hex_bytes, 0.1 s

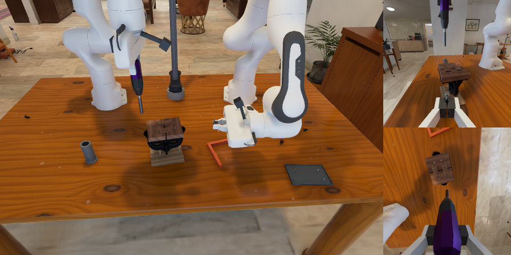R -161 274 618, 0 100 0, -3 0 -100, 32. L 93 489 622, -100 0 2, 2 0 100, 2. Camera 669, 1 63 78, 100 -1 0

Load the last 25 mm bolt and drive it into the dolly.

90A7F17E1800800800B50800800800800800800FFF
